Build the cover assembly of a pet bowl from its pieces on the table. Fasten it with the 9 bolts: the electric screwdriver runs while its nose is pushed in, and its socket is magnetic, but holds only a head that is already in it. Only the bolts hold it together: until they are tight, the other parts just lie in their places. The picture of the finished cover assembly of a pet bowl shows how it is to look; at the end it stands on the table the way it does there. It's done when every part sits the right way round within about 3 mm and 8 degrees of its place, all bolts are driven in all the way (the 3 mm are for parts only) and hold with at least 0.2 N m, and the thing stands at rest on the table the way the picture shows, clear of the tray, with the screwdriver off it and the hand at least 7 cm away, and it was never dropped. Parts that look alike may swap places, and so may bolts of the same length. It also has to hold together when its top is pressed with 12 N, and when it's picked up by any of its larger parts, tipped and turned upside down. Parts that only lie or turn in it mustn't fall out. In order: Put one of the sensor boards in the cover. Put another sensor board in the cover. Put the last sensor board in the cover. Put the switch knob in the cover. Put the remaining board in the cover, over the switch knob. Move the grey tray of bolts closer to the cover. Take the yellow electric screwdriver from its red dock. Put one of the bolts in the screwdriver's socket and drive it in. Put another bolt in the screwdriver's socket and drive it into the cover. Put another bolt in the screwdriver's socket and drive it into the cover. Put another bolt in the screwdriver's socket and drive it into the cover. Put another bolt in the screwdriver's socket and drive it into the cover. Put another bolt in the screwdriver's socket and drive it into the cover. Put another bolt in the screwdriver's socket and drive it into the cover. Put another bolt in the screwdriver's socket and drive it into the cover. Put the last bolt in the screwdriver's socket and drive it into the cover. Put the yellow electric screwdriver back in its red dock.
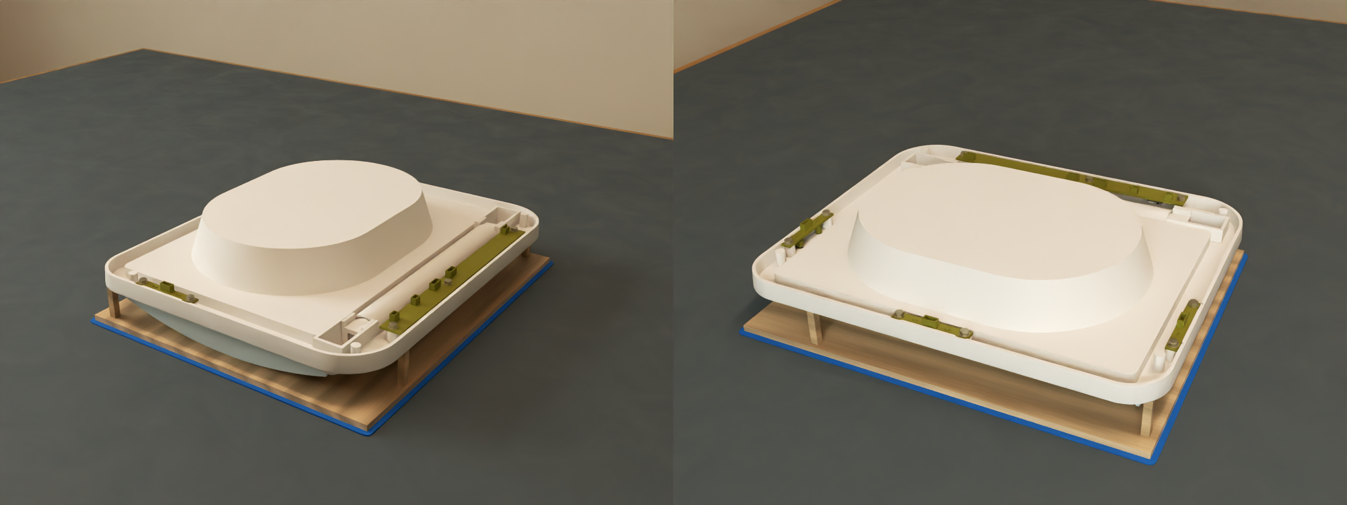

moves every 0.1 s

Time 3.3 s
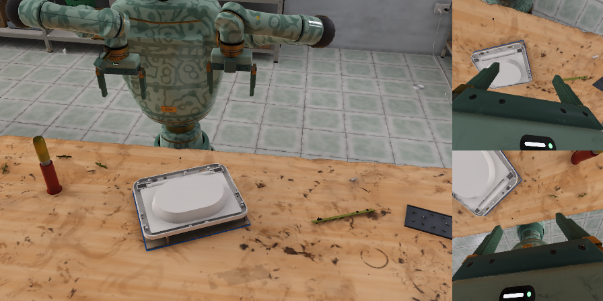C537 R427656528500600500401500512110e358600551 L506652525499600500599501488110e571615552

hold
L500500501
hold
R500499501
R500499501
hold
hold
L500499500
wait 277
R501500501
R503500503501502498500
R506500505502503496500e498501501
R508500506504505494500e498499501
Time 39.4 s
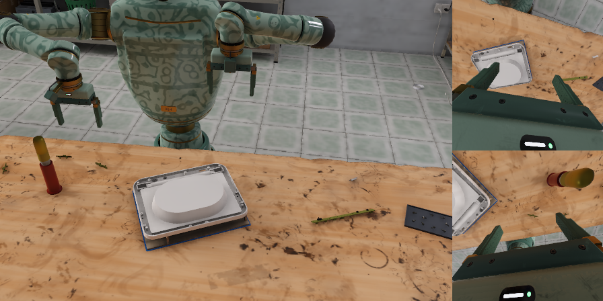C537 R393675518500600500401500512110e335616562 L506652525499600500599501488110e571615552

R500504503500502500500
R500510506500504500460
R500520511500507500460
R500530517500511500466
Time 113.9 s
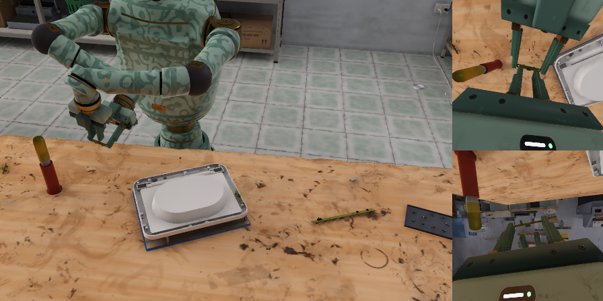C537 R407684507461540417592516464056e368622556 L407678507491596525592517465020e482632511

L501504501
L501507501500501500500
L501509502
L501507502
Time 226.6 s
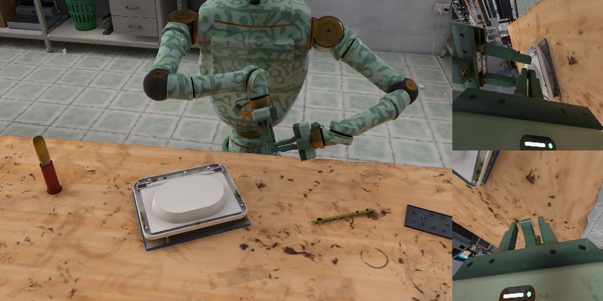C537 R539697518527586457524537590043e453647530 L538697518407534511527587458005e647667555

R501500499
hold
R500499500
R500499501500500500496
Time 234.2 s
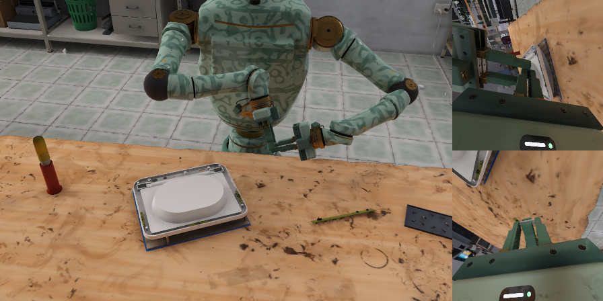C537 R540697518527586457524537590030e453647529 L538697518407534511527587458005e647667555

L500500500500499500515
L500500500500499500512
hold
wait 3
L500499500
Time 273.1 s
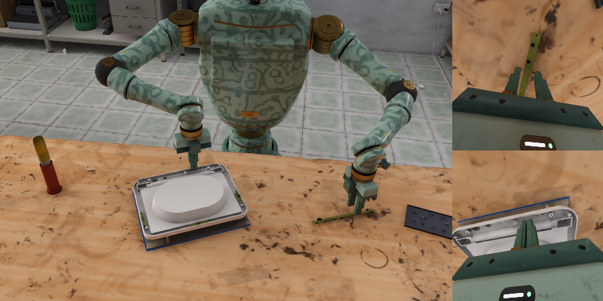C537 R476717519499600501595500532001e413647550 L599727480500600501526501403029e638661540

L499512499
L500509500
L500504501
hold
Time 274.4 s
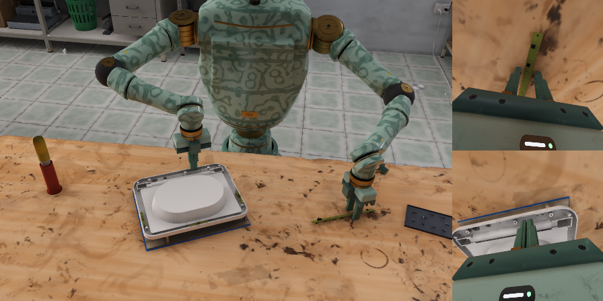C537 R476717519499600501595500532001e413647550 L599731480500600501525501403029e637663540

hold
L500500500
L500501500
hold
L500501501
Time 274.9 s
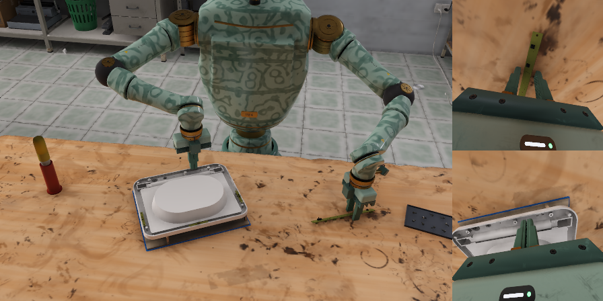C537 R476717519499600501595500532001e413647550 L599732480500600501525501403029e637663540

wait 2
L500501500
hold
L500499500
hold
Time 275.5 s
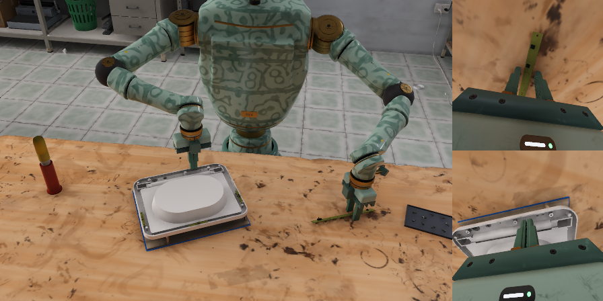C537 R476717519499600501595500532001e413647550 L599732480500600501525501403029e637663540

L500500501
hold
hold
hold
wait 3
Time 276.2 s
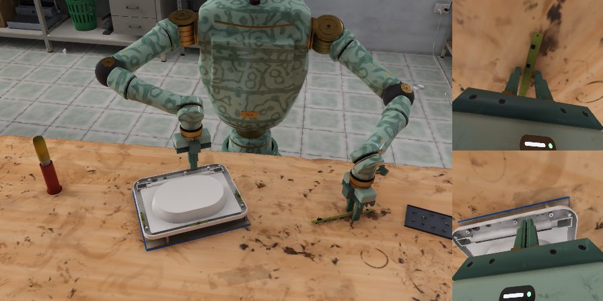C537 R476717519500600501595500532001e413647550 L599732480500600501525501403029e637663540

L500499500500500500492
hold
L500499500499500500492
hold
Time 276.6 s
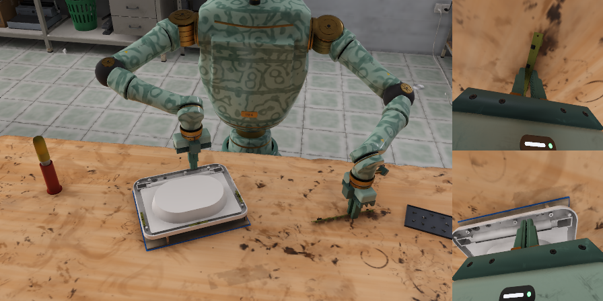C537 R476717519500600501595500532001e413647550 L599732480500600500525500403013e637663540

L500499501500500500495
hold
L500499500500500500497
hold
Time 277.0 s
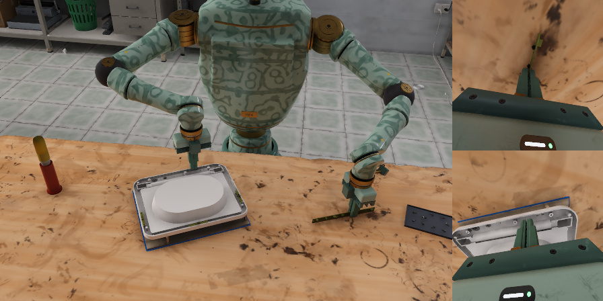C537 R476717519499600501595500532001e413647550 L599732480500600500525500403003e637663540

hold
hold
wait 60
R500499500
R501495500500502500500 L499496501
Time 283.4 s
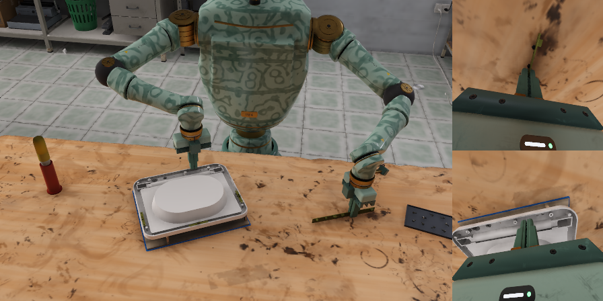C537 R476717519499600501595500532001e413647550 L599731480500600500525500403003e637663540

R503490501501505499500 L499492501
R508483502502510498500 L496485502498503502500
R514477502502517497514 L491479504496507505500
R520474503504523496500 L485477506493512510500
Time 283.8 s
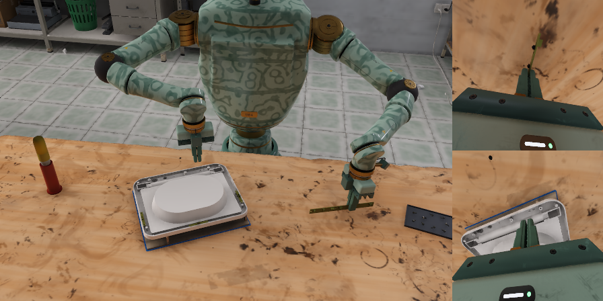C537 R481709519504600503599496512015e413642548 L596724481494600495518497402003e640661542

R524474504505527495500 L477477508490516514500
R528474503506529496500 L471478511489519515500
R530474503507528496500 L467480514488521516500
R531475504508528496500 L464482515488521517500
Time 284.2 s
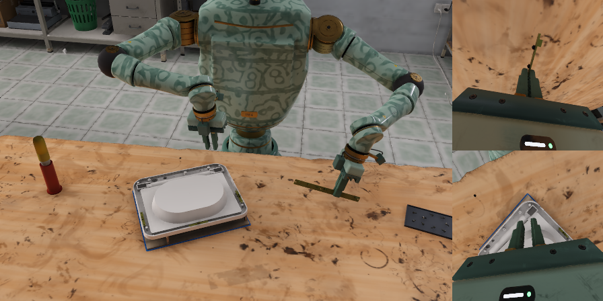C537 R493697521513599509594490469015e418635543 L583715486469594484491480402003e647659549

R531476504509528497500 L462483517488521517500
R532478504510528498500 L460485519487521517500
R533481504511528498500 L460486520487521518500
R533483505511527498500 L461487522487521518500
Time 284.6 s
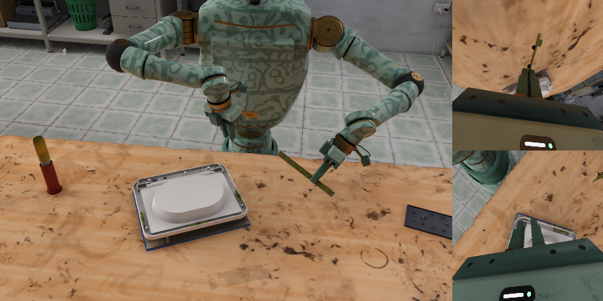C537 R506689522520597516576495435015e427628538 L568709493445581481472460413003e650661555

R532484505512527499500 L462489523488521517500
R533486505513527500500 L463490521488521517500
R534488505513526501500 L464490520487521517500
R533491507514525501500e523489492 L466490519487520517500
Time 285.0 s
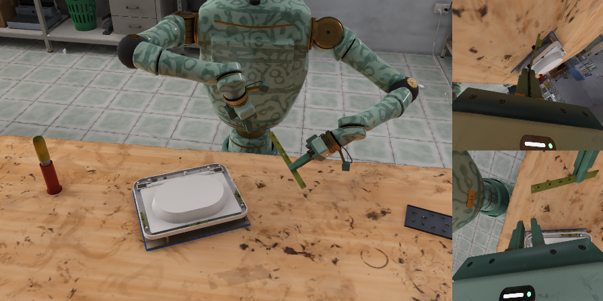C537 R522682525529592525539513409015e437622533 L550704504420559491459434437003e648667558

R531495509515524501500 L469490518488520517500
R528499509514523502500 L472490517488520516500
R524503509512520503500 L477491516489518514500
R519508509509513502500 L484493512492513510500
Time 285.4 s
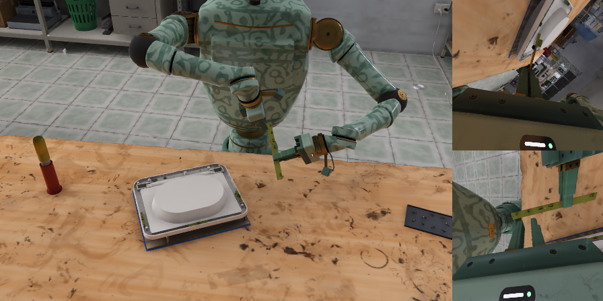C537 R533683528535588532510531405015e446620531 L540701510409541505461417459003e641677558

R514511508506508500500 L491495507495508507500
R508510506 L496497503
R503507503
hold
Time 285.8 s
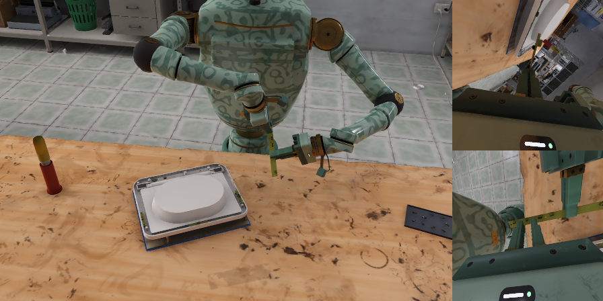C537 R537687531537586534503536407015e449623529 L537700511407535510464413466003e639680558

R500501501
hold
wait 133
R500501501
R501502503
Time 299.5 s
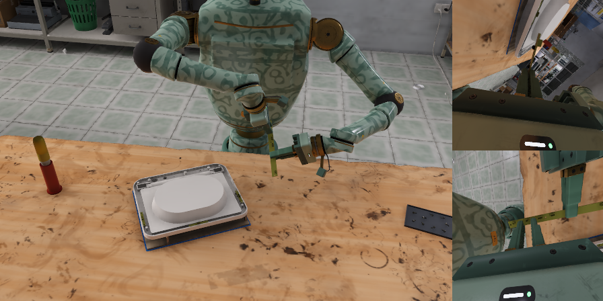C537 R537687531537586534503536407015e449624529 L537700511407535510464413466003e639680558

R502504504
R502506505500500499500
R501505504
R501503502
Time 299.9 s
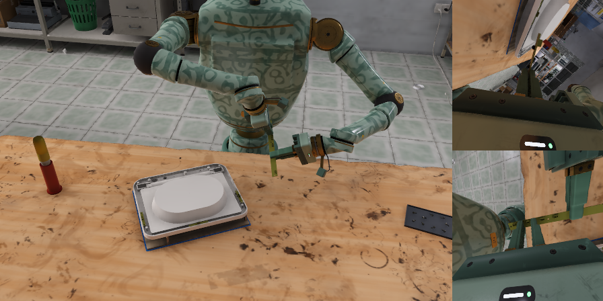C537 R538690533538586534504536407015e449625529 L537700511407535510464413466003e639680558

R501502501
R501502501
R501502501
hold
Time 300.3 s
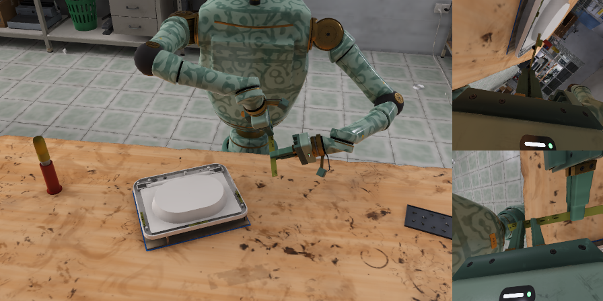C537 R539691533538586534504536407015e449626529 L537700511407535510463413466003e639680558

hold
R500500501500500500485
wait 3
L500500500500500500500
hold
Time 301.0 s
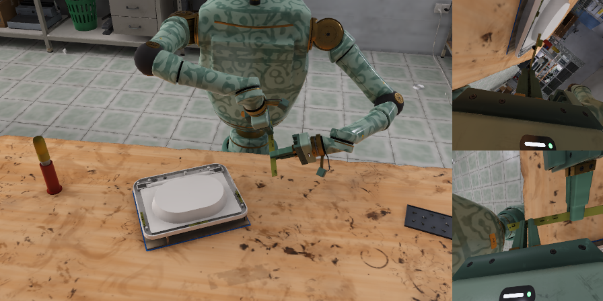C537 R539691533538586534503536407005e449626529 L537700512407535510463413466003e639680558

hold
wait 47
L500499500500500500514
hold
hold
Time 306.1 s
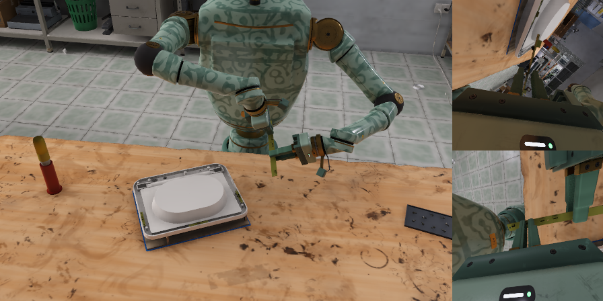C537 R539691533538586535504536407005e449626529 L537700511407535510463413466017e639680558

R500500500
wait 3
L501499500
L504498500
R499500500 L509496499
R496500500500501501500 L514495499
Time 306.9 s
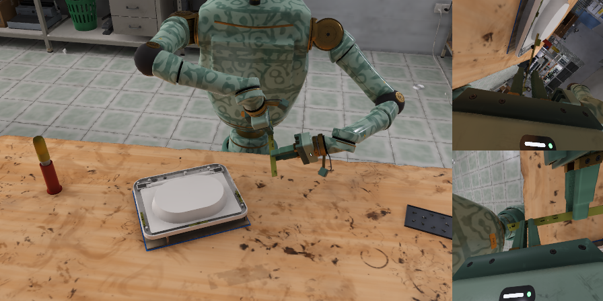C537 R539691533538586534504536407005e449626529 L539699511407535510463413466017e640679558

R488499500500505502500 L516495498502497498500
R478497499499509504500e482485507 L516495497504493496500
R467495497499514507500 L513497495508488494500
R459493495499519510500 L510499493511483492500
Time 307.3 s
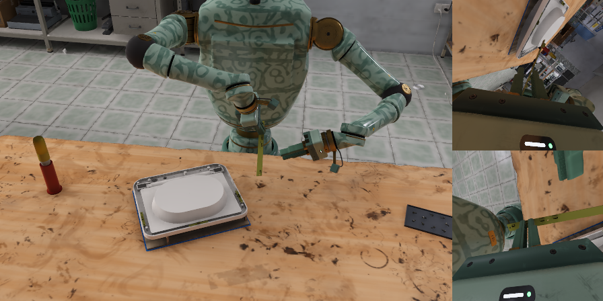C537 R529690532537589528488535407005e441620532 L546697510408540503463418456017e646673561

R455494492499522511500 L509501492513480490500
R453496490499524512500e475469520 L508502492513479489500
R452499489498525513500 L508503492514478489500e509481495
R452503488498525513500e484476518 L508504493514478489500
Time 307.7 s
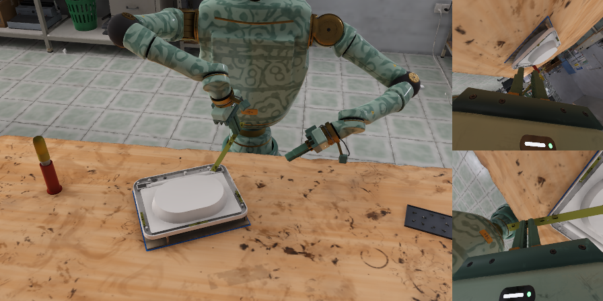C537 R509688528529595514451527417005e430608540 L550698506418555485469435430017e650663561

R454512487499525513500 L508506493514478489500
R457516487499525513500 L509502492514477489500
R460525491499524513500e493505503 L508504494515477489500
R464531491498523512500e489522498 L507504493514478489500
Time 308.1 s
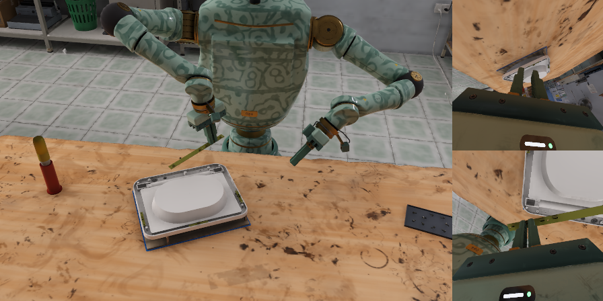C537 R492694523517598505423516438005e425605545 L553700503433570474485454413017e650662556

R470536492498521511500e490530495 L507504492514478489500
R476536496498518510500e495530494 L507503494515478488500
R484534499499513507500e497529494 L507505496515477488500
R491526499499507504500 L507503495514477489500
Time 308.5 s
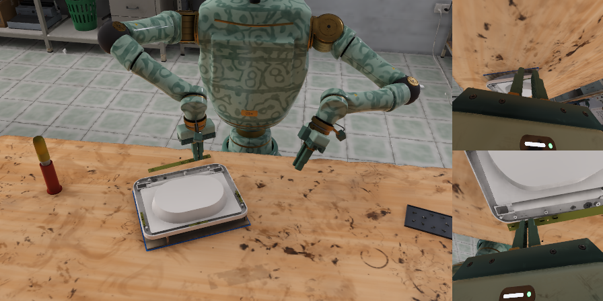C537 R480711520502600501406502465005e422617543 L556702500459587473514476404017e643662547

R496518500500503502500e500516496 L507505496515478489500
R500507500 L507503497515478489500
R500503501 L506503499515478489500
R500500501499500500500 L505502499514478489500
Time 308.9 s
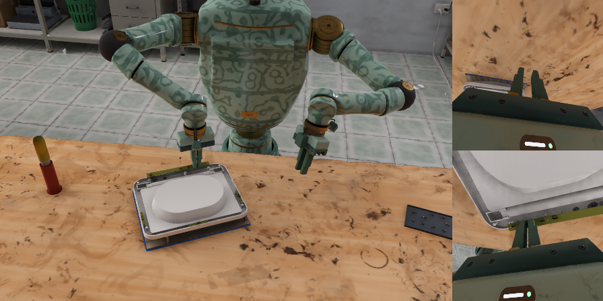C537 R479716520500600501405500468005e422622541 L559704498481597483543493410017e635660536

L505502499513479489500
R500499500 L505501500512482490500
L504500501509487493500
L502499501506491496500
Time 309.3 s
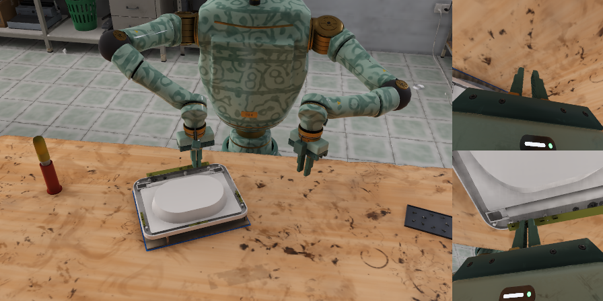C537 R479716520500600500405500468005e422622541 L561704497498600497565499424017e629655529

L501499501503496498500
L500500501501499499500
L500500501
hold
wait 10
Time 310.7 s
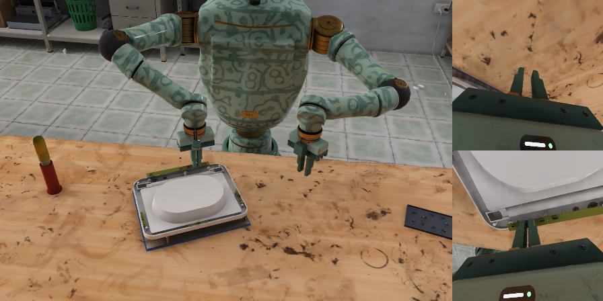C537 R479716520500600500405500468005e422622541 L562704498500600500568500427017e628654528

hold
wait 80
R500501499500500501500
R500502498
R500503499499499501500
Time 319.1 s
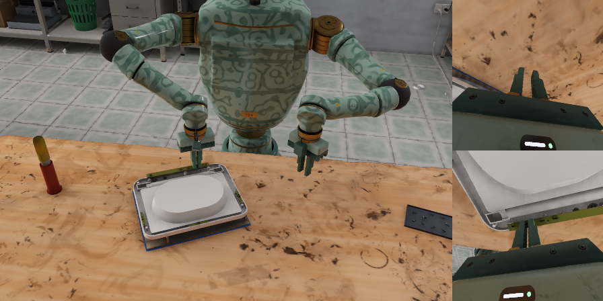C537 R479717520499600500405499468005e423622541 L562704498500600500568500427017e628654528

R500504500
R500505500
R500505500
R500503501
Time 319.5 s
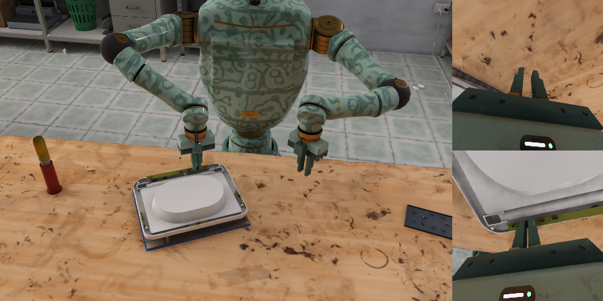C537 R479719519499600499406498467005e423623540 L562704498500600500568500427017e628654528

R500501501
hold
R500501500
hold
